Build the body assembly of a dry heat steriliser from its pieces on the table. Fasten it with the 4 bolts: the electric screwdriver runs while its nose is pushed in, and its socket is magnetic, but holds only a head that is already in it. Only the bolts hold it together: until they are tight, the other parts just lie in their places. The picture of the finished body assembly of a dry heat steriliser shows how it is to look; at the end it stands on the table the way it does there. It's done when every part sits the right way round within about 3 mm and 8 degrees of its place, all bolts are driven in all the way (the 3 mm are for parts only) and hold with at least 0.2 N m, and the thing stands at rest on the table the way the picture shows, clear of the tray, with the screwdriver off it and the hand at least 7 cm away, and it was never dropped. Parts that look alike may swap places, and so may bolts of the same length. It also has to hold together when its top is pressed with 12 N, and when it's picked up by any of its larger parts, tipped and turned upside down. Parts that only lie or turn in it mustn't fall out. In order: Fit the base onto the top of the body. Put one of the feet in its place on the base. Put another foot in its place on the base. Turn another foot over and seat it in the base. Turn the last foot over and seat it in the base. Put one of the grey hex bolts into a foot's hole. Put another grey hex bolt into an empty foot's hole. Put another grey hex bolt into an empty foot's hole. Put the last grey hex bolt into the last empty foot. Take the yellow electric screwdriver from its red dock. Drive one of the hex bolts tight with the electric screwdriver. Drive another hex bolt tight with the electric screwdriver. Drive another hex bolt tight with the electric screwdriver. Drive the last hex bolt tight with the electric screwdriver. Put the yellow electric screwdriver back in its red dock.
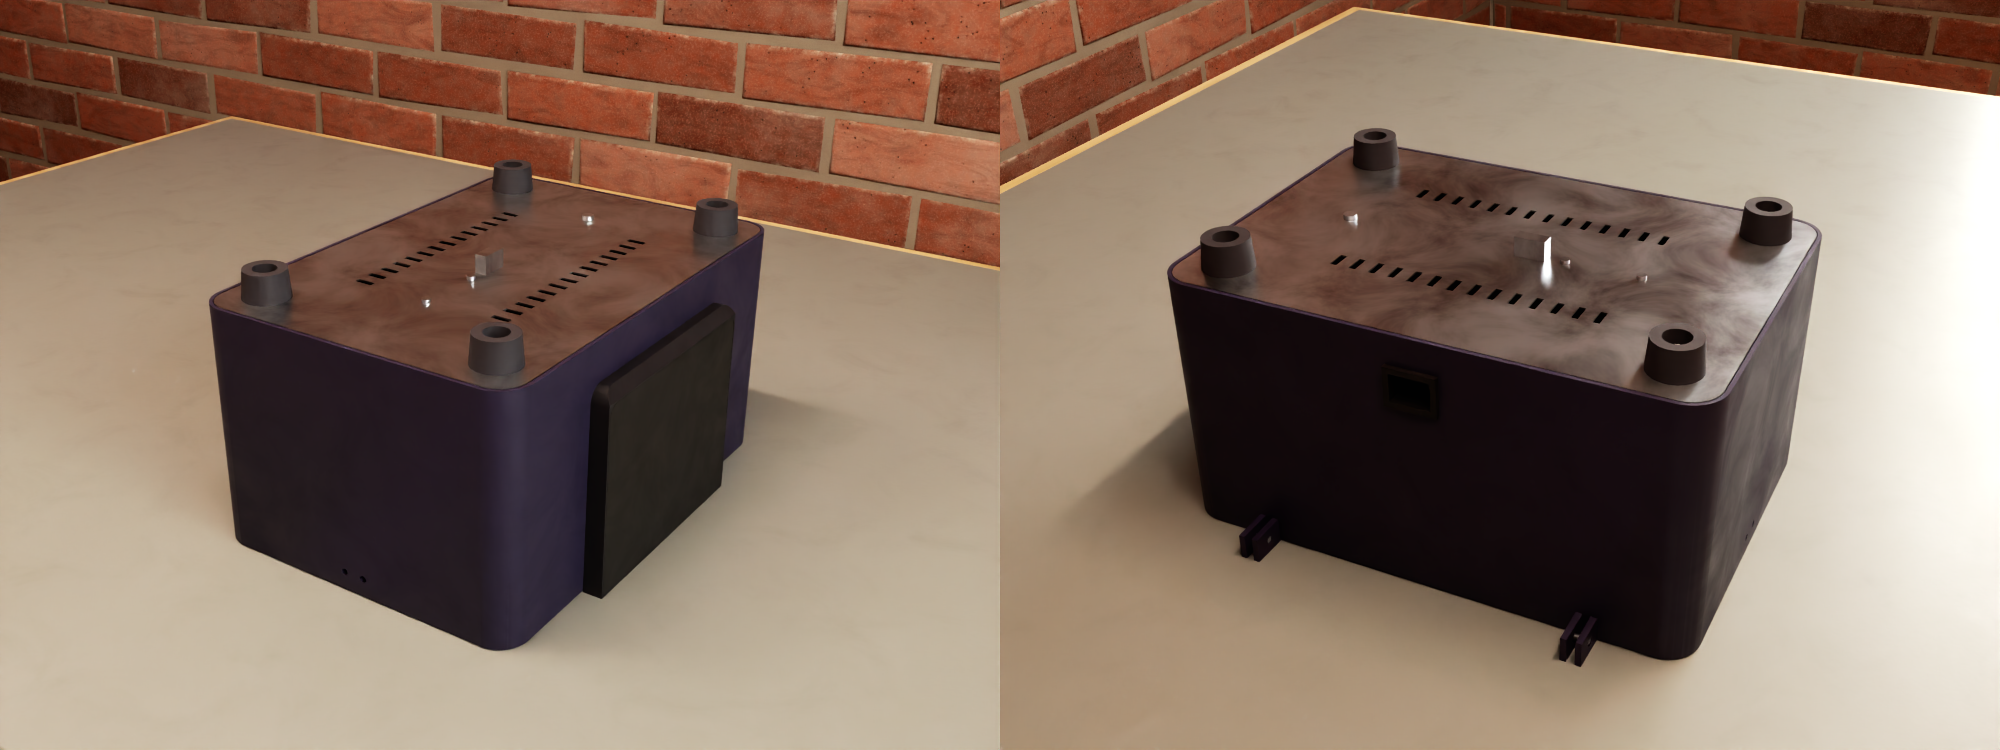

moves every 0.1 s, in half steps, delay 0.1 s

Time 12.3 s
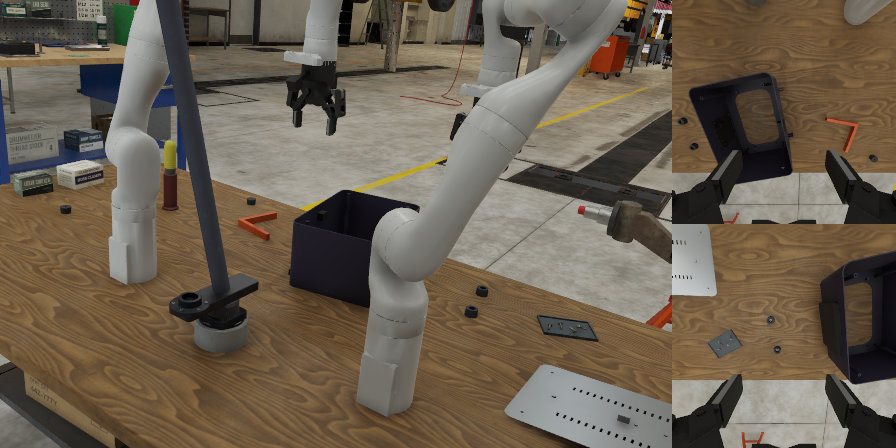C520 R584572556500600500419500558085e588491478 L495568588499600500418499557085e418479575

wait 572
R500498500 L500498500
R500494500 L500494500
R500488500 L499488499
R500478500 L499478499
R503472497 L497470500
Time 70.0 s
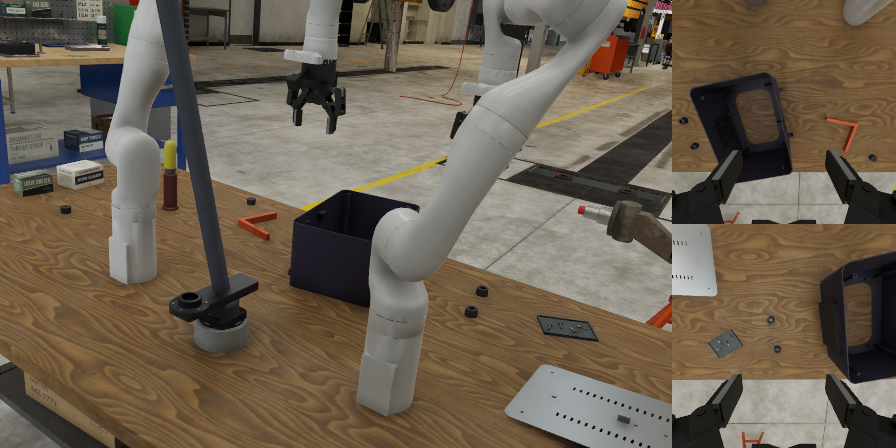C520 R584571556500600500419500558085e588490478 L494566588499600500418499557085e417479575

R504468493500504500500 L492466503500496500500
R509476484500508500460 L478472507500492500460
R517490469499514499460 L461486514500486500460
R525510453499522499460 L440504519499480501460
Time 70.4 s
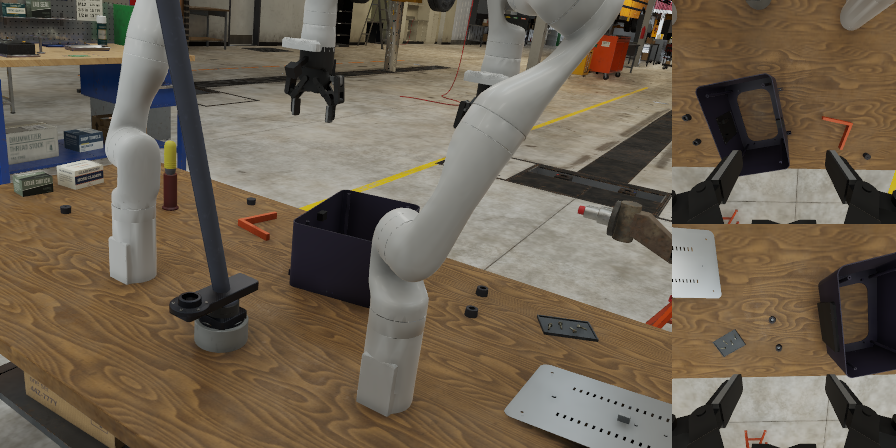C520 R585565554500600501421500561085e585488474 L491560589500600500416500554085e413478572

R532532437499528499460 L424524526500474500463
R538546427499532499467 L413536529500470500500
R539552423499534499500 L408540528500468500500
R539552423500536497500 L408540528500466500500
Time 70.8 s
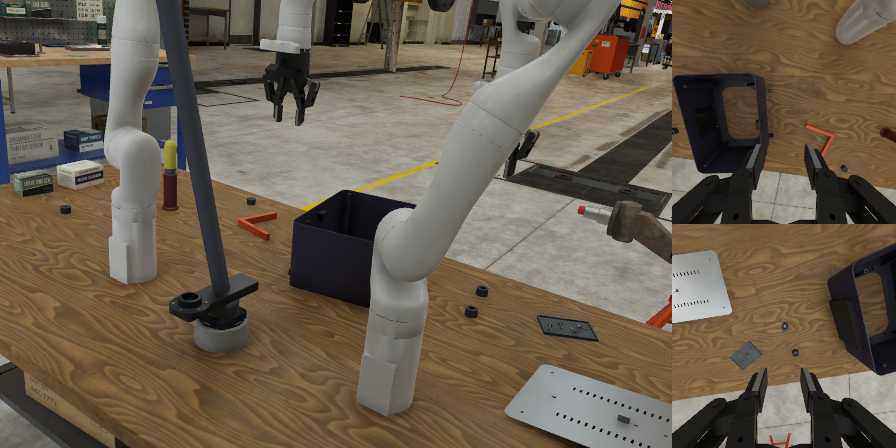C520 R592572540501600499435501576030e579485463 L475565594499600500407499536042e402477562

R539552423500536497500 L408542528500466500500
R538554424501536499500 L406544531500466500500
R539556423501536499500 L406542531500468500500
R541554421500536497500 L408540531500468500500
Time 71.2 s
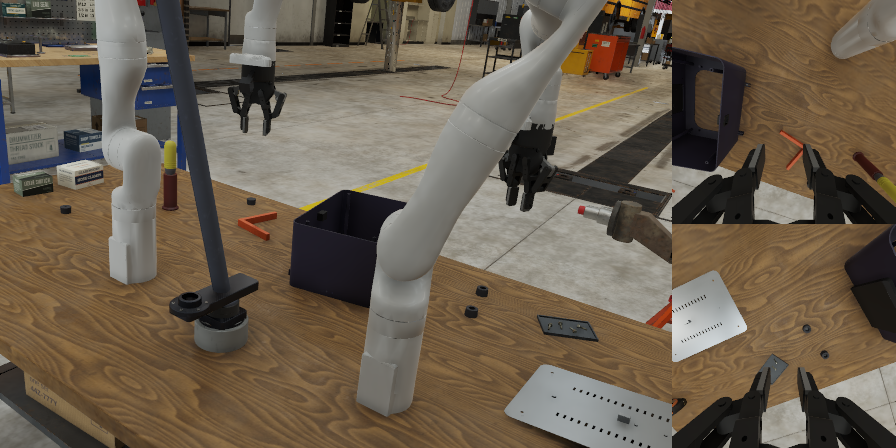C520 R600584524502600499458502591030e572483453 L456574600500600499401500512042e395477552

R539552420500536497500 L408540531501466501500
R538552418500536497500 L408540531501466501500
R540552418500536497500 L410542530501468501500
R542554422500534497500 L410544530500468500500
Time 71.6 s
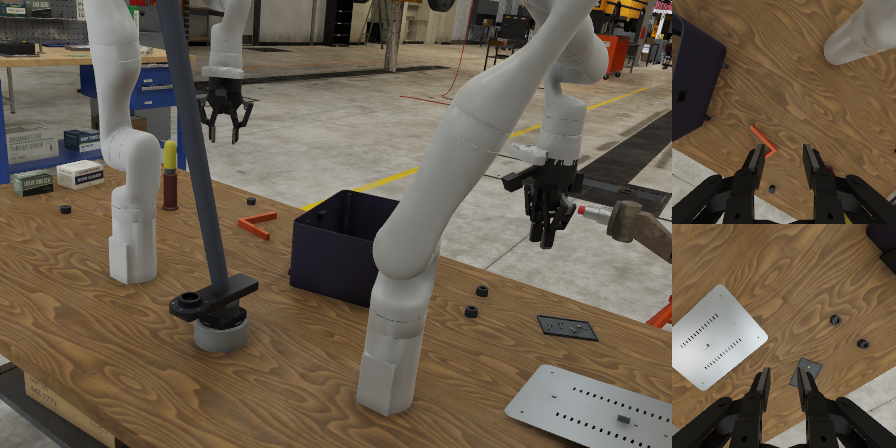C520 R608595507503600497483503598030e568483448 L437583607500600499401500488042e394478546

R541554424500534497500 L408544531500466500500
R539556423501536496500 L407542533501466501500
R541554424501536496500 L407542533501466501500
R542554422501536496500 L408542531501466501500
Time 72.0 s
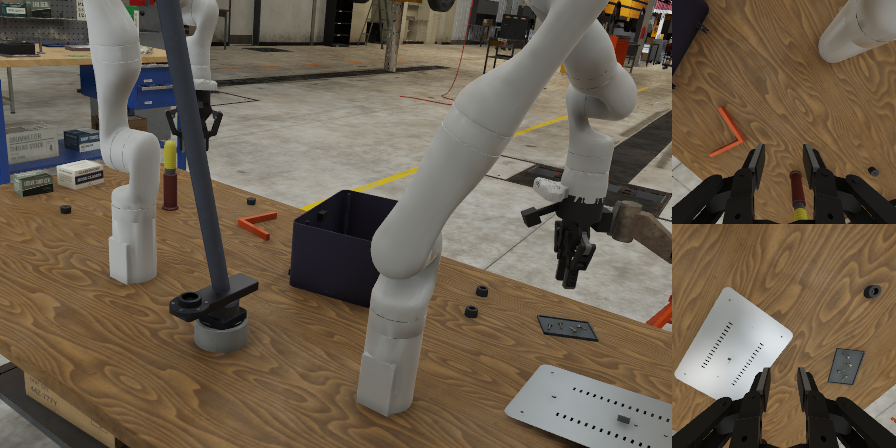C520 R617607491504600497509503600030e571484444 L418592613500600499406500465042e397477548

R543552421500536494500 L408540531501468501500
R545552419500536494500 L408538531500468503500
R542554420501534496500 L408538531500466503500
R541556421501534496500 L408540531501466501500
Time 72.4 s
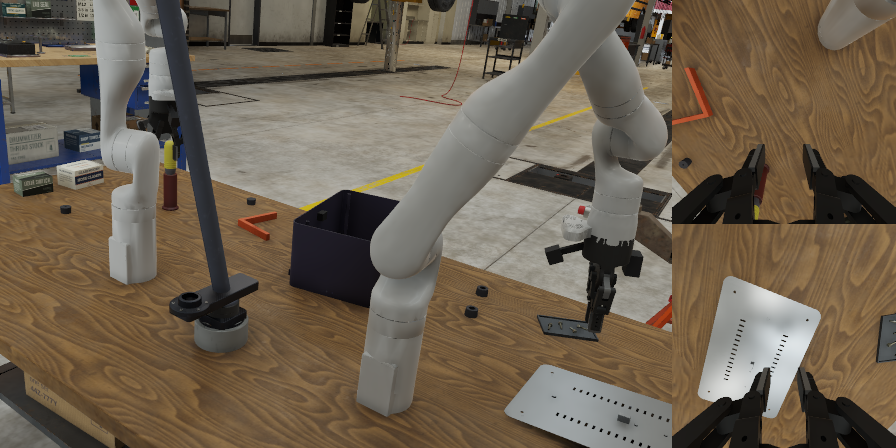C520 R626618475506600496534502594030e576488439 L399601620500600499418499443042e400477558

R538556424501534496500 L406542531501468501500
R533556433500530494500e537526474 L406542531501468501500
R526554446498524496500 L408542531501466501500
R519550463500518497500 L410542532501466501500
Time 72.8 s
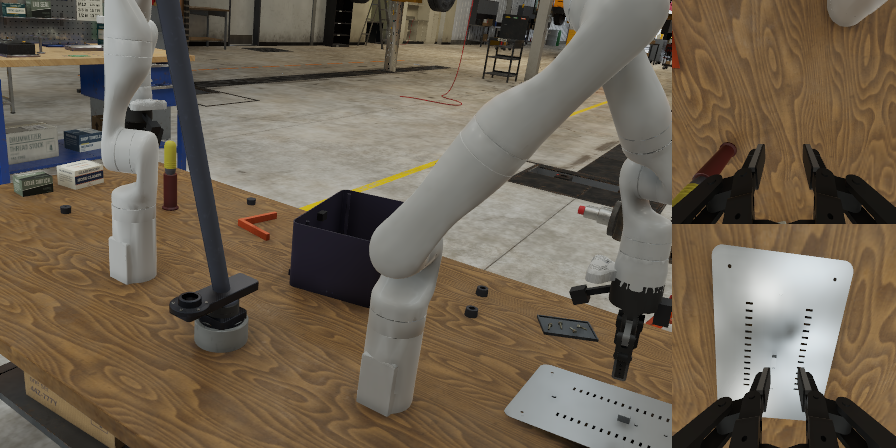C520 R633630459507600495555500583030e584493433 L379610626500600499434500425042e401478575

R514542481500510497500 L407542533500468500500
R507532493500504497500 L404542533500468500500
R503520500 L407542533501466501500
R503510500 L411542531501466501500
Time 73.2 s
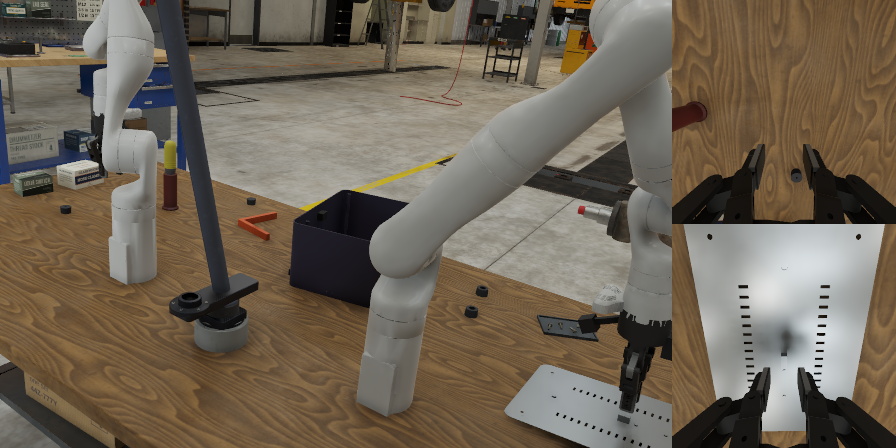C520 R635639455508600495561500579030e589497432 L360619633500600499454499411042e394483596

R500506503 L410544532501466501500
L407546533501468501500
L411546531500470500500
L420544528500472500500
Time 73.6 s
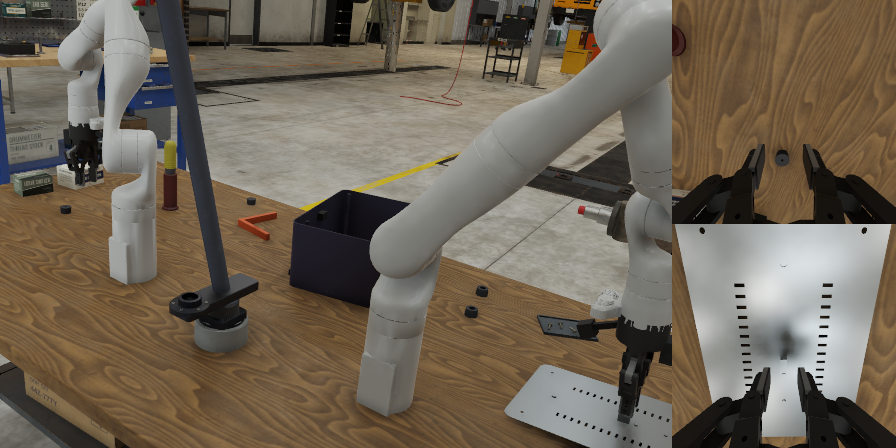C520 R635640455508600495561499579030e590497432 L341628640500600499476499403042e383492612

L435546522501476501500
L454544516501482501500
L474540509
L488532505501496501500
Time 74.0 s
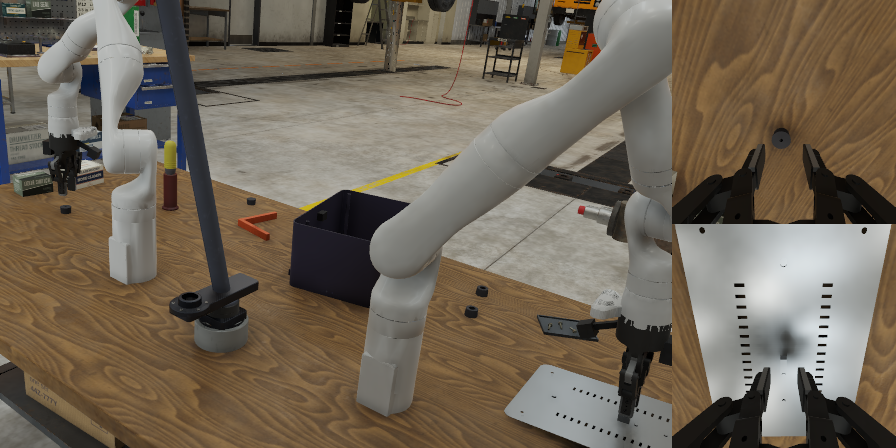C520 R635640455508600495561499579030e590497432 L329637644501600498492499400042e374500620

L496522502
L500512500
hold
hold
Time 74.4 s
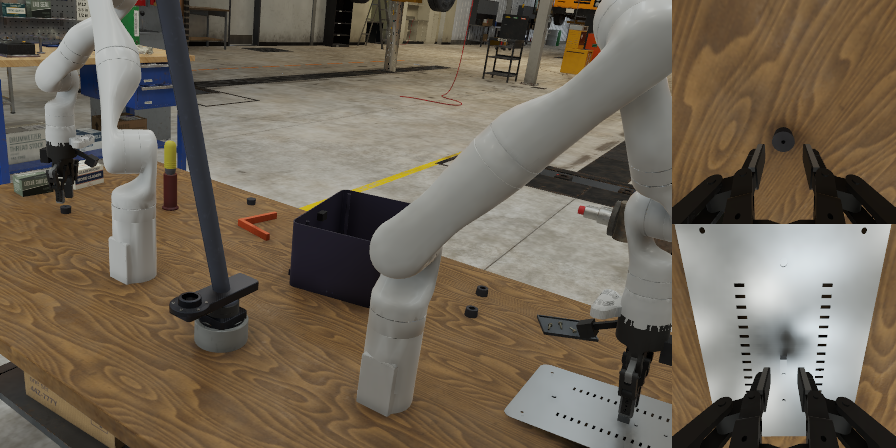C520 R635640455508600495561499579030e590497432 L328642645500600499493499400042e373502622

hold
hold
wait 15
R500504500
R500508500
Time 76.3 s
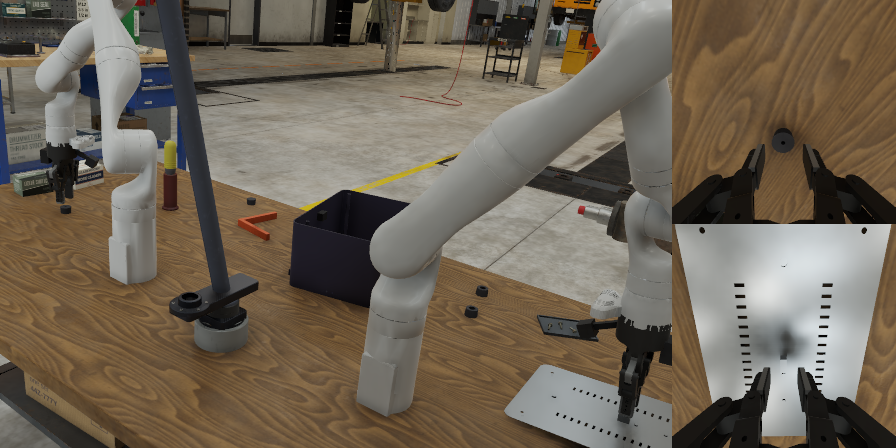C520 R635640455508600495561499579030e590497432 L328642645500600499493499400042e373502622

R499514501
R499516501
R497516500
R499512499
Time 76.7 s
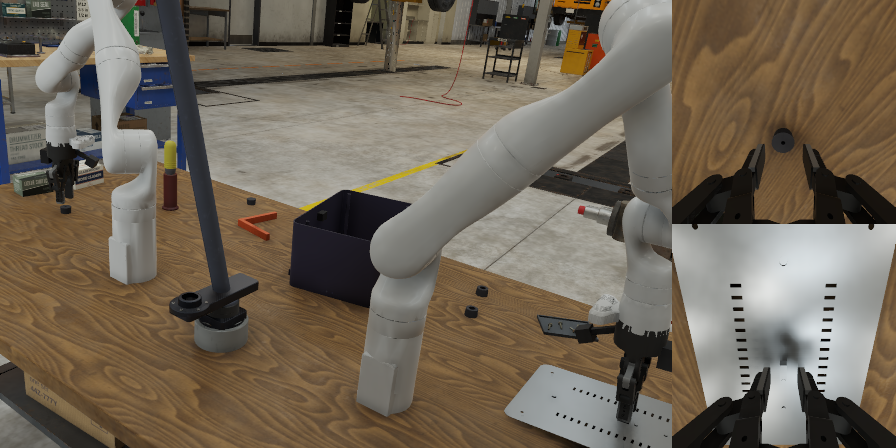C520 R635643455508600495561499579030e593498433 L328642645500600499493499400042e373502622

R500510500
R501508501
R500506500
hold
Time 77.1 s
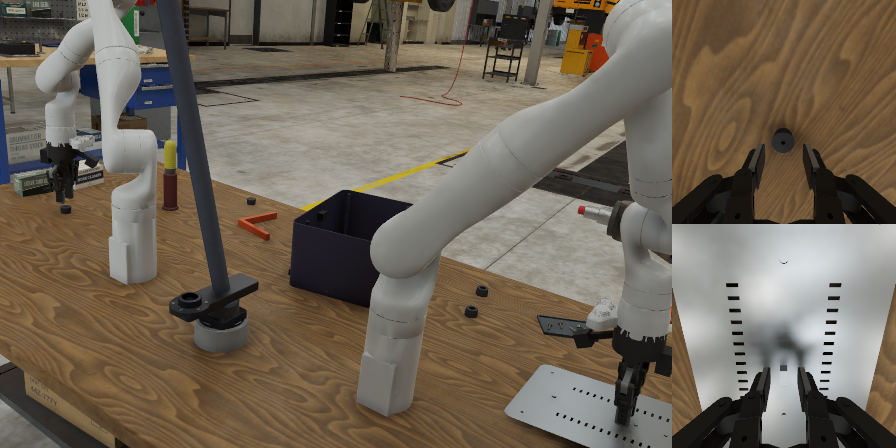C520 R635645455508600495561499579030e594499433 L328642645500600499493499400042e373502622

hold
hold
R500500500500500500470
hold
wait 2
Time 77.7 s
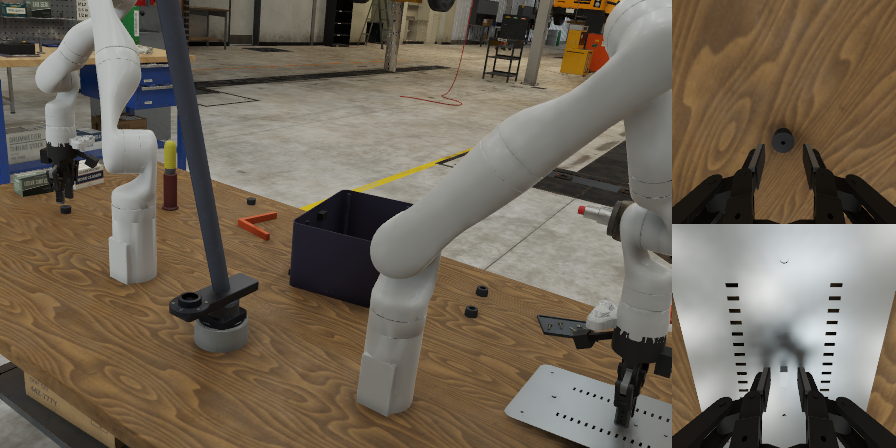C520 R634645455508600495561499580011e594499433 L328642645500600499493499400042e373502622

hold
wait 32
R500496500
R500492500
R500482500
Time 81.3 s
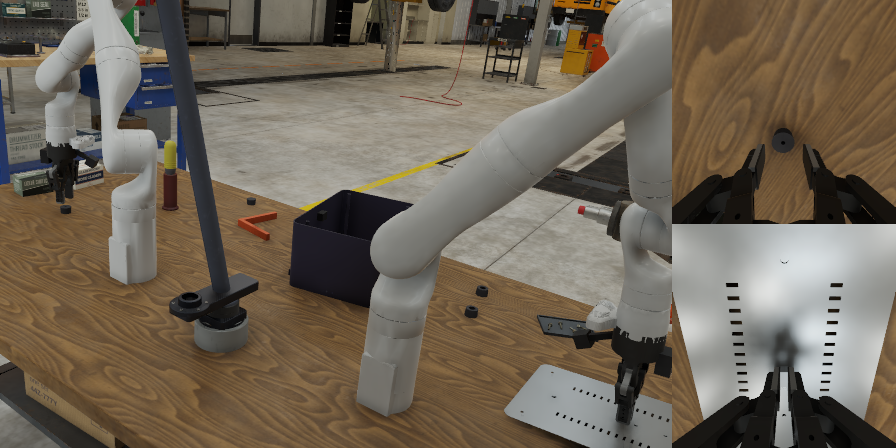C520 R634645455508600495561500580007e594499433 L328642645500600499493499400042e373502622

R503470500
R499456504500502500500
R491450513500504500500
R480450525500506500500
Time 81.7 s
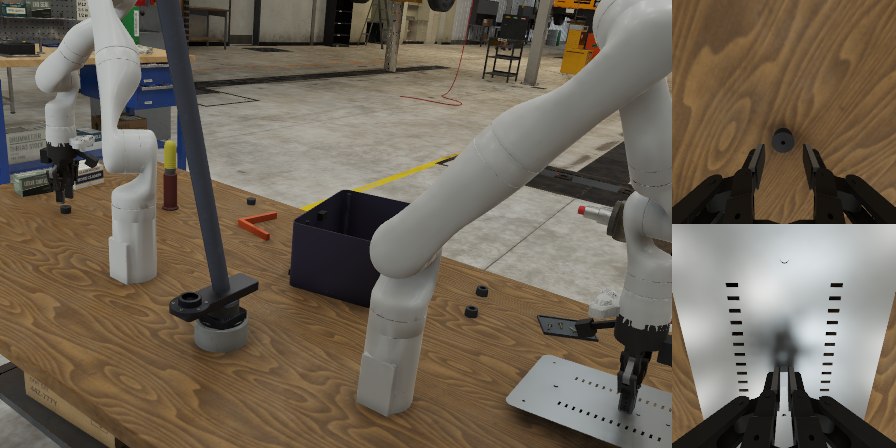C520 R634637457508600495562499579007e588495433 L328642645500600499493499400042e373502621

R466456542503510500500
R454456555503516500500
R440458567503520500500
R434460572503522500500
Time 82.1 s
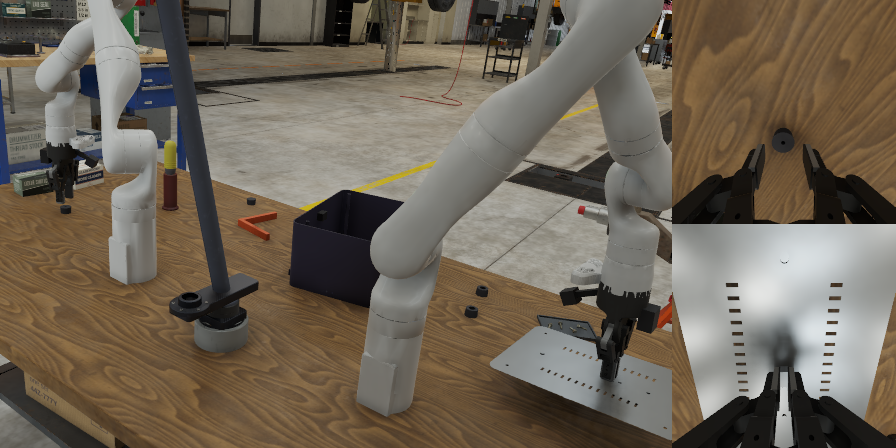C520 R625628467508600495570498571007e578488441 L328642645500600499493499400042e373502621

R431464578506522500500
R434464578506522500500
R431464578504520501500
R431462578504522501500
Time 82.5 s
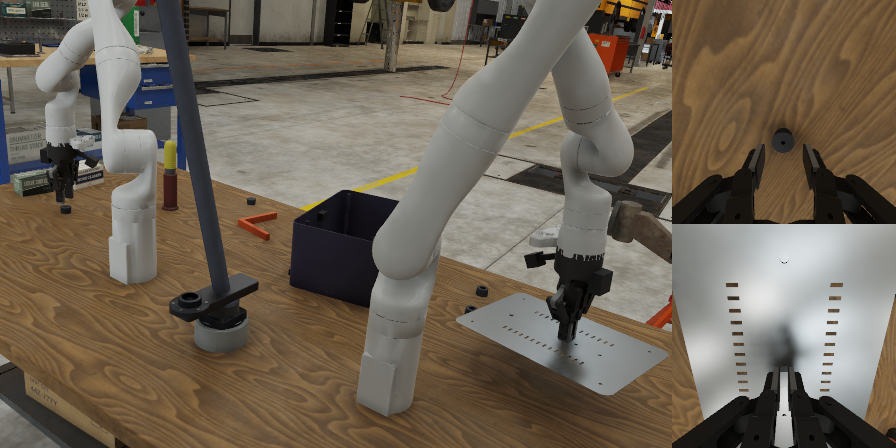C520 R611621484507600497581496558007e566481452 L328642645500600499493499400042e373502621

R433460579504522501500
R434460581504522501500
R434460581506522502500
R434460581506522502500
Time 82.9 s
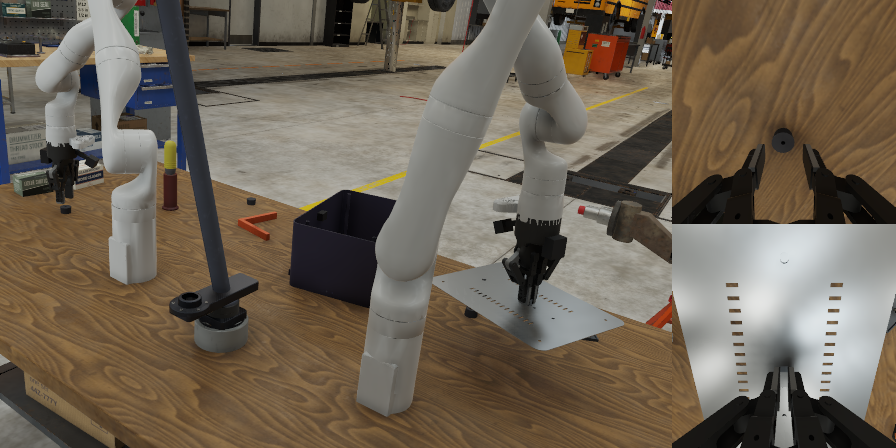C520 R596613500507600499590495543007e553478460 L328642645500600499493499400042e373502621

R438460582506522500500
R437464580504520501500
R438470576504520501500
R438474573504520501500e490498518
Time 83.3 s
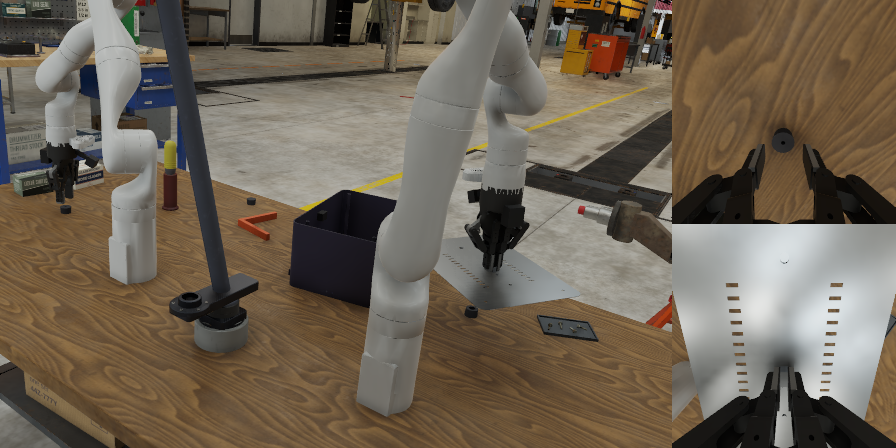C520 R583606517506600500596494528007e547477463 L328642645500600499493499400042e373502622

R441478570506520502500
R442478572506518502500e500500521
R443482570504518501500
R442484569504520501500e509502532
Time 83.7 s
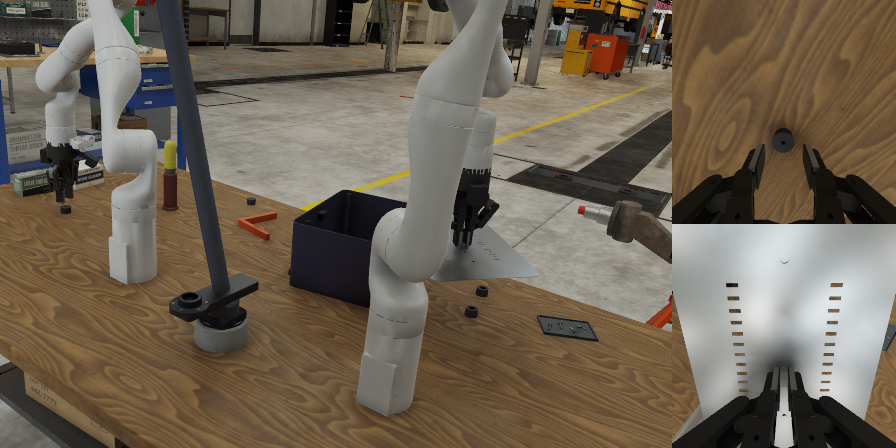C520 R571602531506600502599494513007e547477467 L328642645500600499493499400042e373502622

R439486569504520501500e505502537
R439486572504520501500e505504542
R437486575504518501500e503504548
R438486579506518502500e498506554
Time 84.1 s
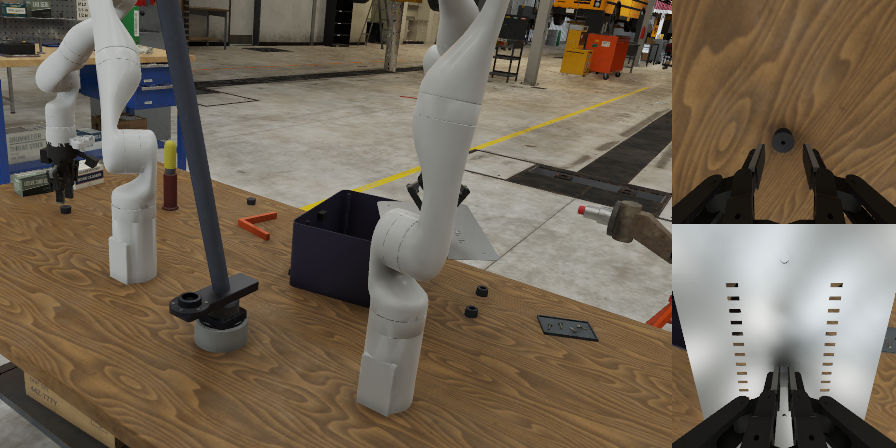C520 R559600546506600504600495497007e549478476 L328642645500600499493499400042e373502621

R434486581506520502500e492508557
R433486579506522502500
R430484579506522502500
R428484581506522502500
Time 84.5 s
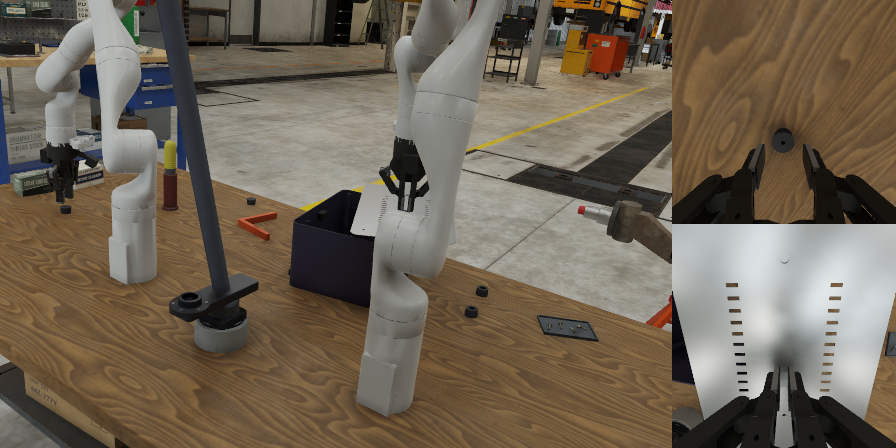C520 R546597563505600506598497481007e548480489 L328642645500600499493499400042e373502621

R426486584504522504500
R431488578503520503500
R439492572504520501500
R451504553504516501500
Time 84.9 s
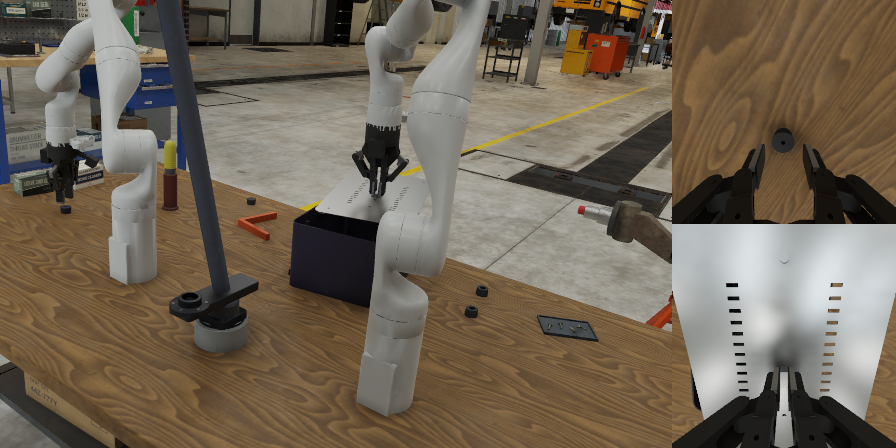C520 R531595579504600508594499465007e546484503 L328642645500600499493499400042e373502621

R465516536503510503500
R480524520501504501500
R489524509501502501500
R496518502
